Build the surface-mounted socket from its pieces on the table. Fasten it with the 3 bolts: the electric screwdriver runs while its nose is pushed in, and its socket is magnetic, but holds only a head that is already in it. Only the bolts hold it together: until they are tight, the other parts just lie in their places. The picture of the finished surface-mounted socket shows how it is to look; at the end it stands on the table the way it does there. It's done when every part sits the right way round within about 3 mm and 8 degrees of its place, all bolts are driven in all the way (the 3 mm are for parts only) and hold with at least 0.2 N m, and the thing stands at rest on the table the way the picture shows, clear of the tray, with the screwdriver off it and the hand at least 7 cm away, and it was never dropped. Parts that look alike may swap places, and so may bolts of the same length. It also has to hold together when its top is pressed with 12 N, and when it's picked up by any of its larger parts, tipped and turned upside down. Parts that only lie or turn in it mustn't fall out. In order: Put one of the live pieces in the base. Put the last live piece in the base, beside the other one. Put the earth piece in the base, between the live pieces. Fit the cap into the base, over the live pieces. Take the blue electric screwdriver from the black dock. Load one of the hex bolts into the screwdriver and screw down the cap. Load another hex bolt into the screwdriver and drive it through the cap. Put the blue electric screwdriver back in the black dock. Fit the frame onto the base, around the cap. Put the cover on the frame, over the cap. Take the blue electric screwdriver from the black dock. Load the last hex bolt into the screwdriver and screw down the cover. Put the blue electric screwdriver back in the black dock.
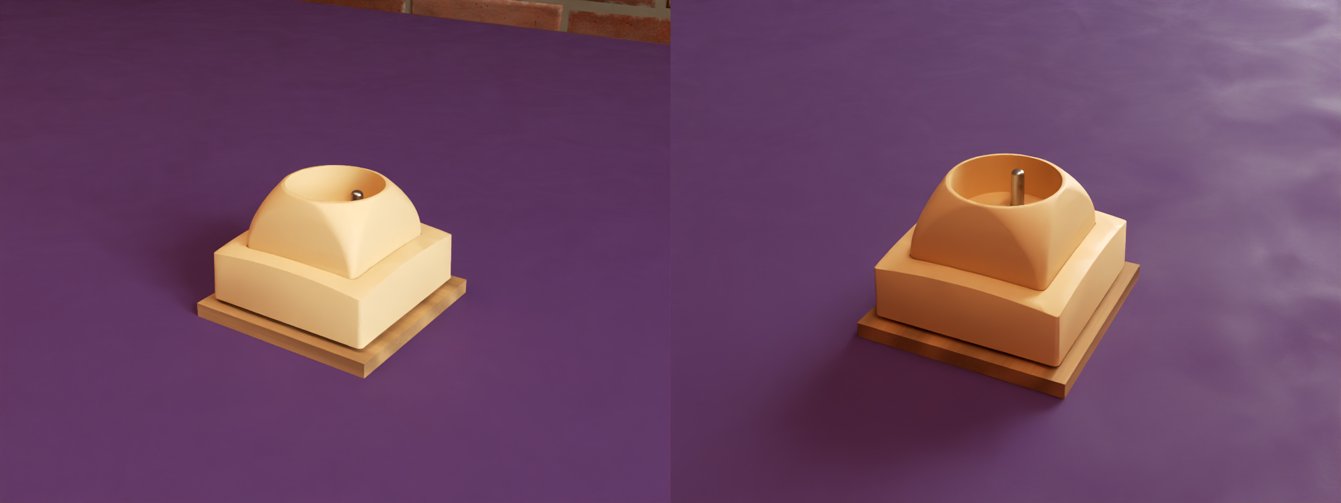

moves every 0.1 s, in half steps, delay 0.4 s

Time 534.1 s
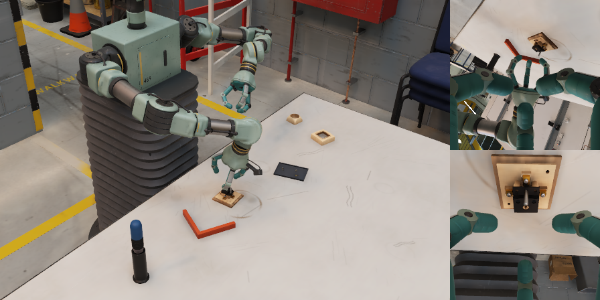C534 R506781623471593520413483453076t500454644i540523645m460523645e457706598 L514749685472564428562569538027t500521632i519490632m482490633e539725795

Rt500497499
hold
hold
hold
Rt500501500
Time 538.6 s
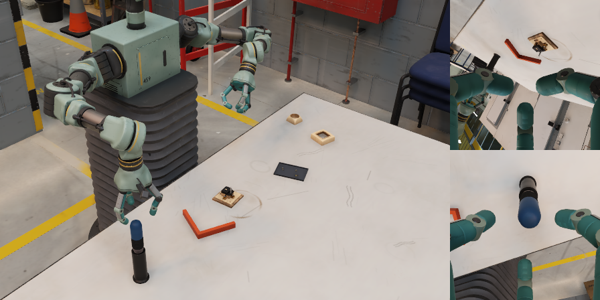C534 R447739529501600501400501505070t500457646i538522647m463521647e394682576 L514749684472564428562569538027t500521632i519490632m482490633e539725795

hold
hold
hold
hold
hold
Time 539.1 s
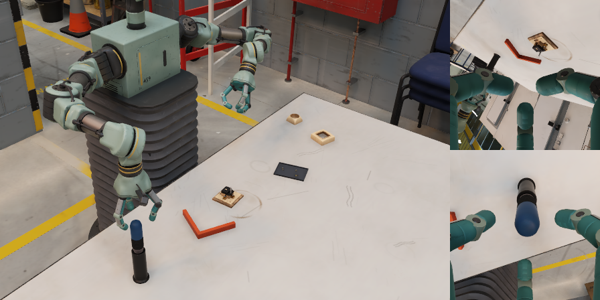C534 R446742529501600500400501505070t500457646i538522647m463521646e393684576 L514749684472564428562569538027t500521632i519490632m482490633e539725795

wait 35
R500498503
R498502501
R498508501498500501500t500501500i499499499m501500500
R497522500t500503500i495498499m504498500
R497536500t500508499i490494498m510495499
R499550498t500517496i479488494m521488494
R499558498500502500500t500526492i470483487m530483487
R498562501t500524491i472484486m528484486
R498562501t500494504i508505505m492505505
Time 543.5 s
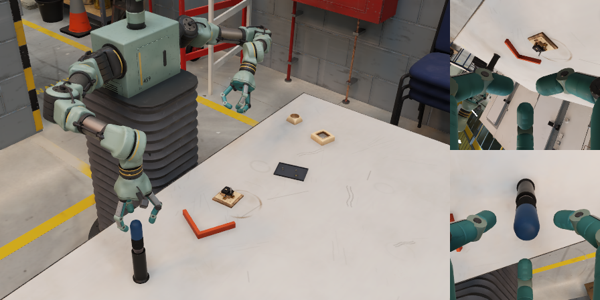C534 R446745529500600500400500505066t500459646i535520646m464520646e393684576 L514749684472564428562569538027t500521632i519490632m482490633e539725795

R494574502t500490505i511508507m489507507
R494590499t500490505i511509508m489508508
R499558496t500497501i505504502m495503502
R498530501t500501500i500500501
R497490505i499499500m501499500
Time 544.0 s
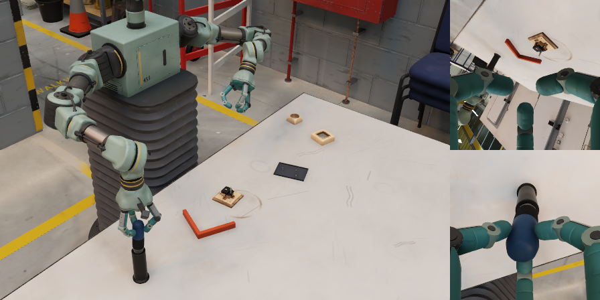C534 R446756529500600499400500506031t500474644i520510642m480511642e393689575 L514749685473564428562569538027t500521632i519490632m482490633e539725795

Ri499499500m501499500
hold
hold
hold
hold
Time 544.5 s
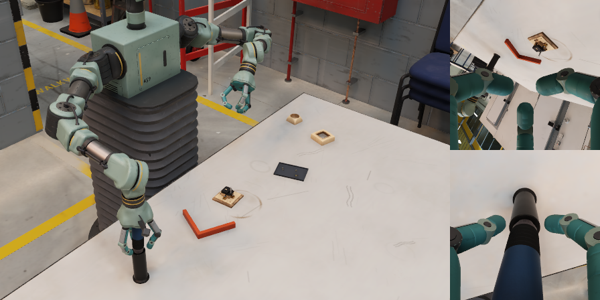C534 R446766528500600500400500506047t500469647i527516647m472516647e393696574 L514749684472564429562569538027t500521632i519490632m482490633e539725795

Rt500499500i501500500m499500500
R500498503
R498502501501500502500t500501500i499500500m500500499
R498508501t500501500i499500500m501500500
R498512501
R500510503
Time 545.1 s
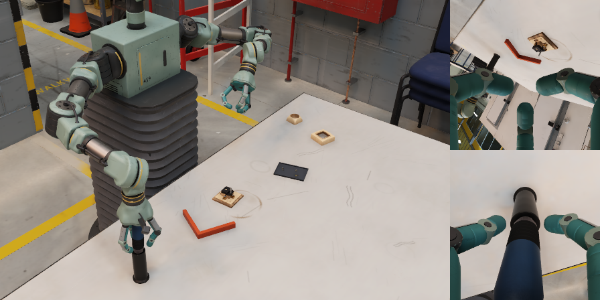C534 R446765528500600500400500506047t500469647i527516647m473516647e393695575 L514749684472564429562569538027t500521632i519490632m482490633e539725795

hold
hold
hold
hold
hold
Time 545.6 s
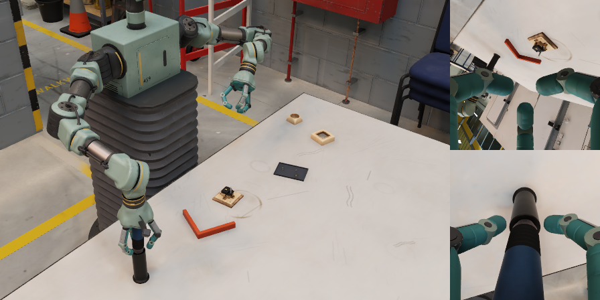C534 R446767528499600501400499506046t500469647i527516647m473516647e395696574 L514749684472564429562569538027t500521632i519490632m482490633e539725795

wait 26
R498498504497500502500
R498500504496498508500
R498502504495498509500
hold
R500500503
R500500503
L498498501
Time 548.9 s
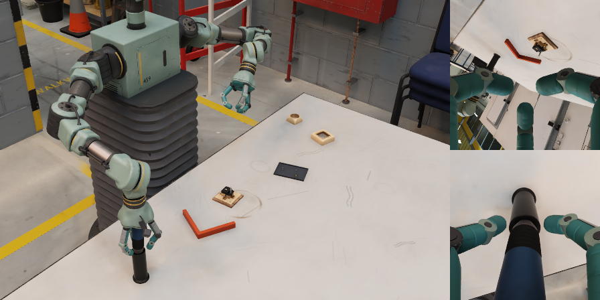C534 R446768528497600499400497506046t500469647i527516647m473515647e395696574 L514749684472564428562569538027t500521632i519490632m482490633e539725795

R500500503
R500500503
R498502501
Rt500508500i493496500m507496500
Rt500502499i497498499m503498499
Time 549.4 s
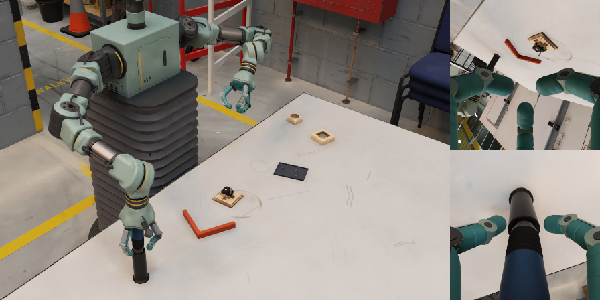C534 R446769528495600498400495505046t500469647i527516647m473515647e396696574 L514749684472564428562569538027t500521632i519490632m482490633e539725795

Rt500506498i493496497m507496497
Rt500509497i488493495m512493495
Rt500511497i487493495m513493495
Rm511494496
R500496503
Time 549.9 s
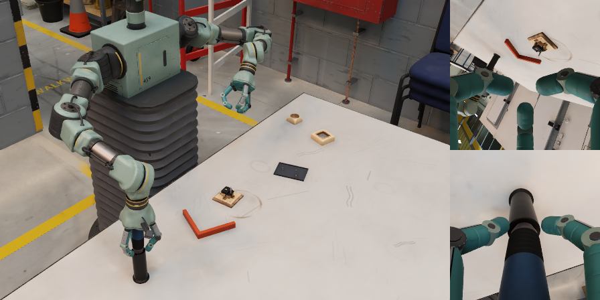C534 R446769528495600498400495505037t500474647i523513647m477513647e396696574 L514749684472564428562569538027t500521632i519490632m482490633e539725795

R500498503i492496497
hold
R500500503
hold
R498502501m509494496
hold
R498500501
hold
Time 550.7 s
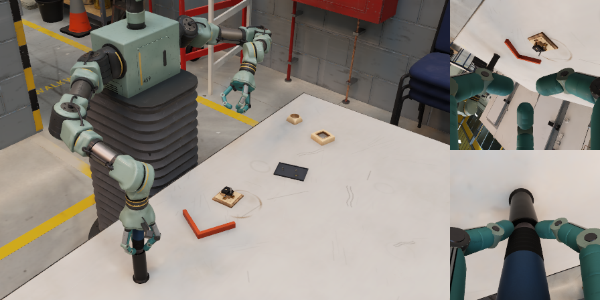C534 R446769528495600498400495505027t500479645i518510645m481511645e396696574 L514749684472564428562569538027t500521632i519490632m482490633e539725795

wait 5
Re504516499
Rt500511495i486492493m516490492
Rt500518491i477487486m524485485
Ri477487485m525485484
R500498503500500500500t500518491
hold
hold
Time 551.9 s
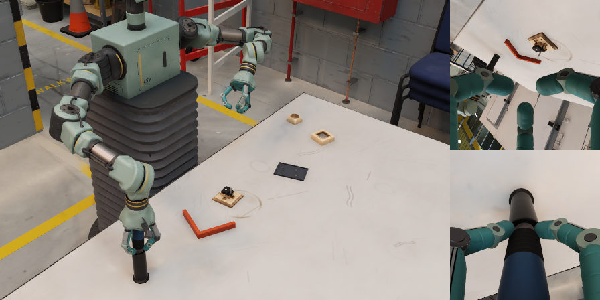C534 R446770528495600498400495505025t500479645i517510644m482511645e396698574 L514750684472564428562569538027t500521632i519490632m482490633e539726795

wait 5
R500496503i477488486
R500488503m524485485
R500476503
R500454503
R501434504
R504414505
R504408505
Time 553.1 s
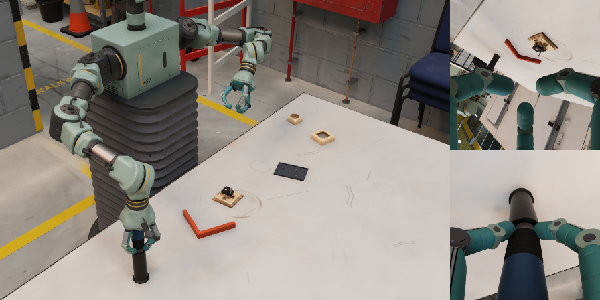C534 R446769528494600498400495505024t500480645i516510644m482511644e396698574 L514749684472564429562569538027t500521632i519490632m482490633e539726795

R505406503
R505408503
R505412503
R502420503
R501438504
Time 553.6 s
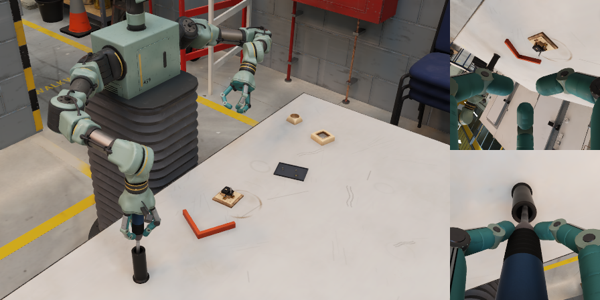C534 R447754528495600498400495505024t500479645i516510644m482510645e395691575 L514749684472564428562569538027t500521632i519490632m482490633e539726795

R501456504
R500476503
hold
hold
hold
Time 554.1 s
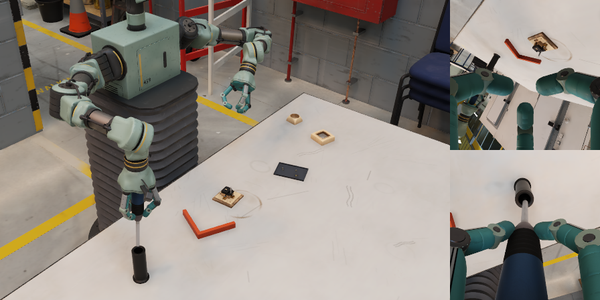C534 R448738529495600498400495505024t500479645i516510644m482510645e397682577 L514749684472564428562569538027t500521632i519490632m482490633e539726795

R498494504
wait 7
Ri478487486m525486485
hold
hold
hold
hold
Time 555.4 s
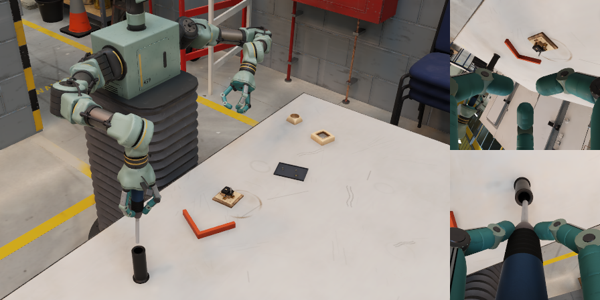C534 R448736529495600498400495505024t500479645i516510644m482510645e398681577 L514749684472564429562569538027t500521632i519490632m482490633e539726795

hold
hold
hold
Ri478488486
hold
hold
hold
Rm525485484
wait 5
Rt499518491
Rt499518491
Rt499518491
Rt499518491
Rt499518491
Rt499518491
Rt499518491
Rt499518491
Rt499518491
Rt499518491
Rt499518491
Rt499518491
Rt499518491
Rt499518491
Rt499518491
Rt499518491
Rt499518491
Rt499518491
Rt499518491
Rt499518491
Rt499518491
Rt499518491
Rt499518491
Rt499518491
Rt499518491
Rt499518491
Rt499518491
Rt499518491
Rt499518491
Rt499518491
Rt499518491
Rt499518491
Rt499518491
Rt499518491
Rt499518491i478489486
Rt499518491
Rt499518491
Rt499518491
Rt499518491
Rt499518491
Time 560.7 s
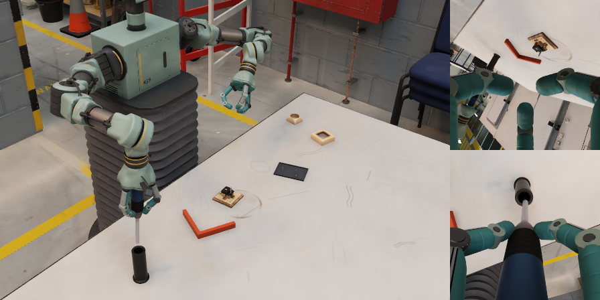C534 R448736529495600498400495505024t500479645i516510644m482510645e398681577 L514749684472564429562569538027t500521632i519490632m482490633e539726795

Rt499518491
Rt499518491
Rt499518491
Rt499518491
Rt499518491
Rt499518491
Rt499518491
Rt499518491
Rt499518491
Rt499518491
Rt499518491i478488487
Rt499518491
Rt499518491
Rt499518491
Rt499518491
Rt499518491m526485483
Rt499518491
Rt499518491
Rt499518491
Rt499518491
Rt499518491
Rt499518491
Rt499518491
Rt499518491i479488487
Rt499518491
Rt499518491
Rt499518491
Rt499518491
Rt499518491
Rt499518491
Rt499518491
Rt499518491
Rt499518491
Rt499518491
Rt499518491
Rt499518491 L503500500501504494500
Rt499518491 L507504499500512487500t500499500i499500501m501500500
Rt499518491 L518508496500524474500t500498499i498501499m503501498
Rt499518491 L528514493502536460500t500499500i499500500m501501500
Rt499518491i479489487 L537520489502550448500t500499500i498501499m502501499
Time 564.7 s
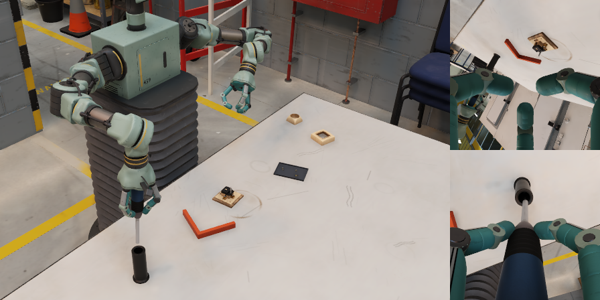C534 R448736529495600498400495505024t500479645i516509644m482511645e398681577 L514749684472564429562569538027t500521632i519490632m482490633e539726795

Rt499518491 L542522485503558442500t500497499i496503498m504503498
Rt499518491 L543524484504564441500t500494497i492505496m508505495
Rt499518491 L546524484504568441500t500493496i491505494m510505494
Rt499518491m526484483 L547524486506572442500t500502501i502499502m498498502
Rt499518491 L547524486505574445500t500503503m495497504
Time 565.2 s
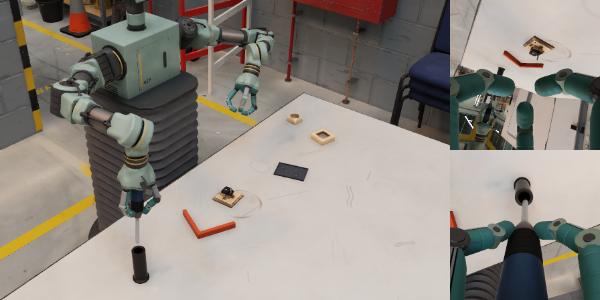C534 R448736529495600498400495505024t500479645i516509644m482511645e398681577 L519752683473571435581553524024t500520632i517490632m483490632e542726790

Rt499518491 L547524486508576448500i506497505
Rt499518491 L547526486507578451500i502499502
Rt499518491 L547526486510580454500m499500501
Rt499518491 L546526484511580459500t500499500i499500500m500500501
Rt499518491 L548526483510582461500
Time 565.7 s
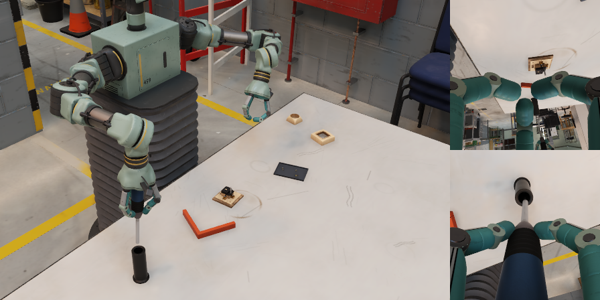C534 R448736528495600498400495505024t500479645i516510644m482510645e398681577 L529759679477584451596512476015t500517631i513493631m488492630e548722778

Rt499518491 L548526483511584466500m501501500
Rt499518491 L548526483513586467500t500498499i498501499m503502498
Rt499518491 L546526484513586472500t500499500i499501500m502501500
Rt499518491 L546526484514586476500t500498499i498501499m503501499
Rt499518491 L547526486517588479500t500496498i495503497m505503497
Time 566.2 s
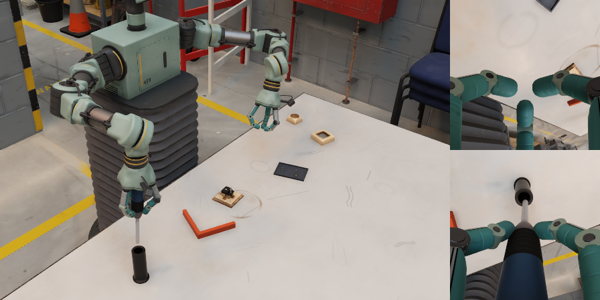C534 R448736528495600498400495505024t500479645i516510644m482510645e398681577 L540765676482594469565488425019t500517633i515491632m485491633e552716764

Rt499518491 L547526486516588482500t500494496i492505494m508505494
Rt499518491 L546526484517590486500t500494497i492505495m507504495
Rt499518491 L546526484518590491500t500502502i503499503m497498503
Rt499518491 L547528486519590492500i504497505
Rt499518491 L547528486520586497500t500504503
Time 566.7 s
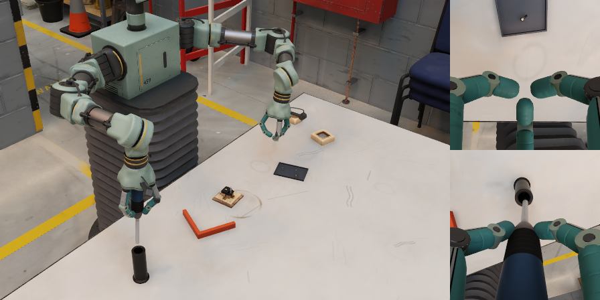C534 R448736528495600498400495505024t500479645i516510644m482510645e398681577 L551772672488599490502490401013t500514632i513493631m488493632e554709749

Rt499518491 L547530486522584498500
Rt499518491m526484482 L547538486520574502500
Rt499518491 L547548486517560502500
Rt499518491 L540558489511540501500
Rt499518491 L529562492506524501500t500499500
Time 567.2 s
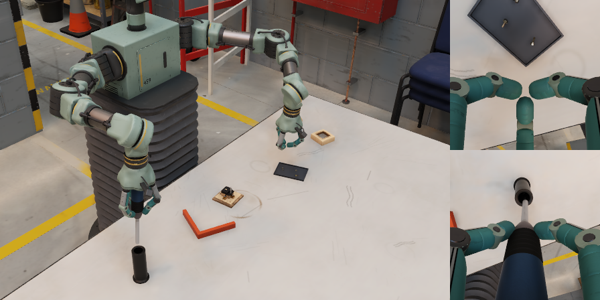C534 R448736528495600498400495505024t500479645i516510644m482510645e398681577 L562779669495599510439505421011t500514632i511494632m489493632e552704731

Rt499518491 L516552498
R499494506t499518491 L507538502
Rt499518491 L501520504
Rt499518491
Rt499518491
